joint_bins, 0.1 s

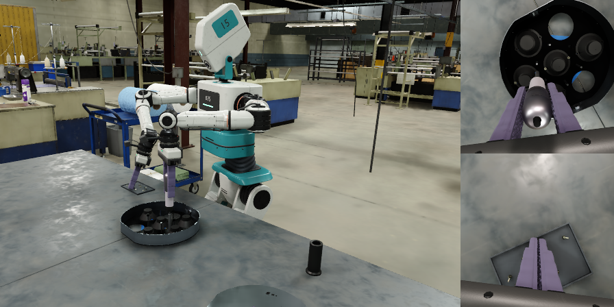R joints 87 26 -115 103 -121 69 -75, 486 -122 778, 33 -10 -94, -28 -96 0, 2. L joints 94 62 -94 92 -88 89 25, 486 370 923, 1 1 -100, -10 -100 -1, 36. Torso joints 353. Base. Camera 932 1531 1409, -49 -83 -27, -86 50 3

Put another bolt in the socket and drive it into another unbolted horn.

128 128 128 128 128 128 128 7 128 128 128 128 128 128 128 1 128 128 128 128
